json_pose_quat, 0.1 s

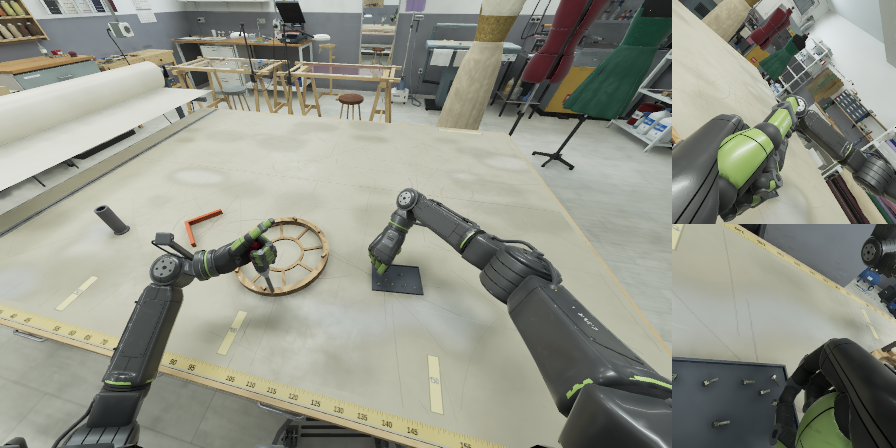R 483 -144 783, -5 5 -100, -77 64 7, 0, tips 18 41 106, 19 53 107, 6 45 62, -10 43 56, -22 42 51. L 389 122 976, -38 -93 -2, -92 38 -5, 0, tips 65 -95 79, 23 -33 66, 5 -32 67, -11 -31 67, -29 -45 76. Base. Head 0 45. Camera 104 1 1366, 70 0 -71, 0 -100 0
{"right": {"position": [0.483, -0.144, 0.783], "rotation": [0.014, 0.423, -0.905, -0.031], "gripper": 0.000, "thumb": [0.018, 0.041, 0.106], "index": [0.019, 0.053, 0.107], "middle": [0.006, 0.045, 0.062], "ring": [-0.010, 0.043, 0.056], "little": [-0.022, 0.042, 0.051]}, "left": {"position": [0.389, 0.122, 0.976], "rotation": [0.571, 0.386, -0.602, 0.403], "gripper": 0.000, "thumb": [0.065, -0.095, 0.079], "index": [0.023, -0.033, 0.066], "middle": [0.005, -0.032, 0.067], "ring": [-0.011, -0.031, 0.067], "little": [-0.029, -0.045, 0.076]}, "base": [0.000, 0.000, 0.000], "head": [0.001, 0.787]}

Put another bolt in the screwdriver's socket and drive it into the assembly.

{"right": {"gripper": 0.001, "thumb": [0.018, 0.046, 0.103], "index": [0.020, 0.047, 0.104], "little": [-0.021, 0.041, 0.051]}, "left": {"rotation": [0.569, 0.388, -0.604, 0.401], "thumb": [0.064, -0.096, 0.079], "index": [0.022, -0.036, 0.061], "middle": [0.005, -0.036, 0.060], "ring": [-0.012, -0.034, 0.061], "little": [-0.029, -0.045, 0.074]}}
